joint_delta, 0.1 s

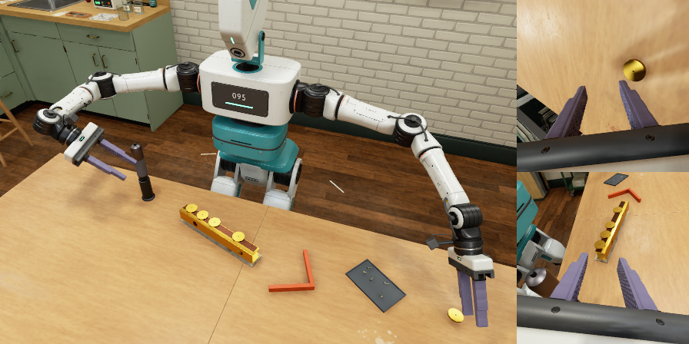R joints 83 64 -78 78 -39 90 -66, 459 -251 215, -15 81 -56, 97 0 -26, 50. L joints 86 82 -106 53 -80 35 -102, 492 791 58, 54 33 -78, -77 -19 -61, 54. Torso joints 284. Base. Camera 1102 401 895, -73 -25 -64, -34 94 2

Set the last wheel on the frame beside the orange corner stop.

R501499500500499501502500 L501506514493539523592500 B500500500
